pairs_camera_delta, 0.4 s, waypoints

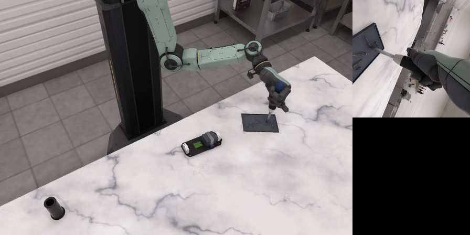R 366 -26 1137, -30 90 -32, 95 25 -18, 0, tips 78 115 95, 28 40 88, 7 38 72, -14 38 65. Camera 996, 0 -65 -76

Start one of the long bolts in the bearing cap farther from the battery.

position x=+7 y=-5 z=+4 rotation rx=+0.3 ry=-3.6 rz=-4.9 thumb thumb_x=+1 thumb_y=+0 thumb_z=+0 index index_x=+0 index_y=+0 index_z=-5 middle middle_x=+0 middle_y=+3 middle_z=-2 ring ring_x=-1 ring_y=+3 ring_z=-4
